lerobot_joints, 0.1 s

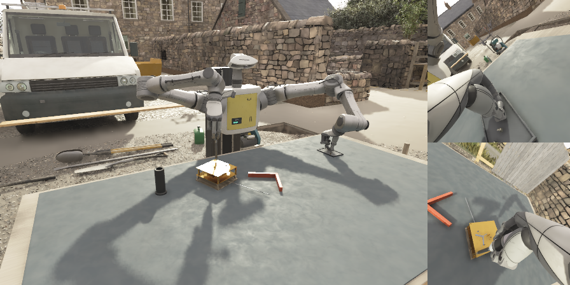R joints 87 98 -62 122 -96 94 -109, 472 -371 186, -11 -3 -99, 87 -48 -9, 21, tips 16 32 133, 26 69 134, 7 68 134, -11 46 61. L joints 96 59 -115 81 -56 102 13, 523 322 6, -9 2 -100, 96 -25 -10, 0, tips 19 -45 122, 20 -56 123, 7 -47 72, -11 -45 63. Torso joints 504. Base. Camera 1468 -893 549, -84 43 -33, 46 89 -1
{"right_j1.pos": 86.5, "right_j2.pos": 97.6, "right_j3.pos": -61.8, "right_j4.pos": 121.8, "right_j5.pos": -96.5, "right_j6.pos": 93.7, "right_j7.pos": -109.5, "right_grip.pos": 20, "right_thumb_x.pos": 15.5, "right_thumb_y.pos": 31.7, "right_thumb_z.pos": 133.4, "right_index_x.pos": 25.7, "right_index_y.pos": 69.5, "right_index_z.pos": 134.4, "right_middle_x.pos": 7.5, "right_middle_y.pos": 67.9, "right_middle_z.pos": 134.3, "right_ring_x.pos": -11.0, "right_ring_y.pos": 46.2, "right_ring_z.pos": 60.5, "left_j1.pos": 96.1, "left_j2.pos": 59.4, "left_j3.pos": -115.5, "left_j4.pos": 80.5, "left_j5.pos": -55.6, "left_j6.pos": 101.7, "left_j7.pos": 12.7, "left_grip.pos": 0, "left_thumb_x.pos": 18.7, "left_thumb_y.pos": -44.6, "left_thumb_z.pos": 122.0, "left_index_x.pos": 19.6, "left_index_y.pos": -56.2, "left_index_z.pos": 123.1, "left_middle_x.pos": 6.9, "left_middle_y.pos": -46.9, "left_middle_z.pos": 72.2, "left_ring_x.pos": -10.8, "left_ring_y.pos": -44.5, "left_ring_z.pos": 63.3, "t1.pos": 503.6, "forward.pos": 0.0, "left.pos": 0.0, "turn_left.pos": 0.0}

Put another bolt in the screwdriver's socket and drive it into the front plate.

{"right_j1.pos": 86.6, "right_j2.pos": 97.6, "right_j3.pos": -61.7, "right_j4.pos": 121.8, "right_j5.pos": -96.4, "right_j6.pos": 93.8, "right_j7.pos": -109.5, "right_grip.pos": 5, "right_thumb_x.pos": 12.5, "right_thumb_y.pos": 56.8, "right_thumb_z.pos": 124.4, "right_index_x.pos": 23.6, "right_index_y.pos": 57.7, "right_index_z.pos": 130.5, "right_middle_x.pos": 7.4, "right_middle_y.pos": 61.7, "right_middle_z.pos": 132.1, "right_ring_x.pos": -10.8, "right_ring_y.pos": 46.3, "right_ring_z.pos": 61.1, "left_j1.pos": 96.4, "left_j2.pos": 59.5, "left_j3.pos": -115.3, "left_j4.pos": 80.5, "left_j5.pos": -55.5, "left_j6.pos": 102.2, "left_j7.pos": 12.7, "left_grip.pos": 0, "left_thumb_x.pos": 18.7, "left_thumb_y.pos": -50.7, "left_thumb_z.pos": 120.0, "left_index_x.pos": 20.6, "left_index_y.pos": -50.6, "left_index_z.pos": 119.8, "left_middle_x.pos": 6.9, "left_middle_y.pos": -46.9, "left_middle_z.pos": 69.2, "left_ring_x.pos": -10.8, "left_ring_y.pos": -45.0, "left_ring_z.pos": 61.3, "t1.pos": 503.7, "forward.pos": 0.0, "left.pos": 0.0, "turn_left.pos": 0.0}
